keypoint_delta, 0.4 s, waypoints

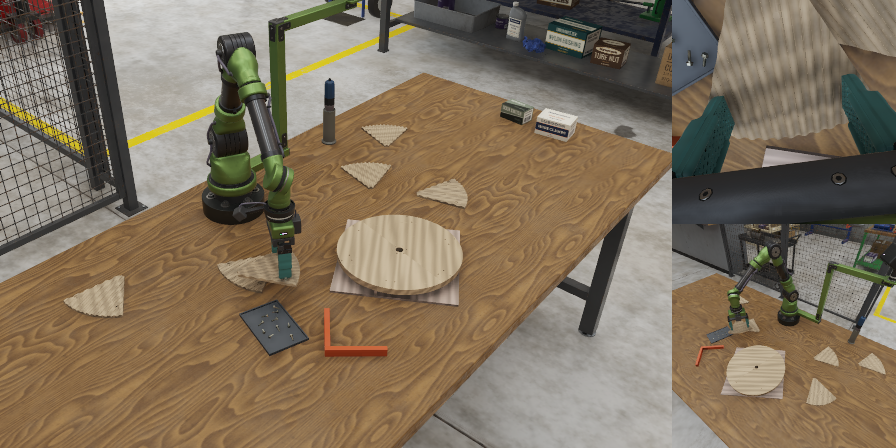R -110 1000 1301, 0 100 0, -23 0 97, 89. Camera 1079, 1 57 82, 100 -2 0

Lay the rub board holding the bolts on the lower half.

R578494533514501500487499503
